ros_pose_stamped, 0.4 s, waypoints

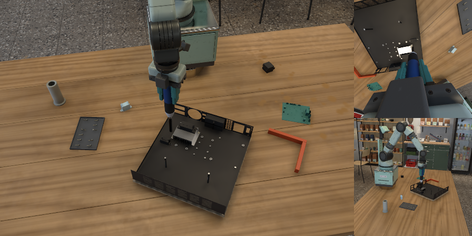R 405 -104 224, -1 0 -100, -53 -85 0, 32. Camera 1050 -164 892, -64 8 -76, 15 99 -2
pose: {position: {x: 0.4046, y: -0.1038, z: 0.2244}, orientation: {x: -0.961, y: 0.277, z: 0.007, w: 0.000}}
gripper: {position: 0.0320}

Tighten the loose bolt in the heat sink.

pose: {position: {x: 0.4093, y: -0.0569, z: 0.2553}, orientation: {x: -0.961, y: 0.277, z: 0.007, w: 0.000}}
gripper: {position: 0.0001}
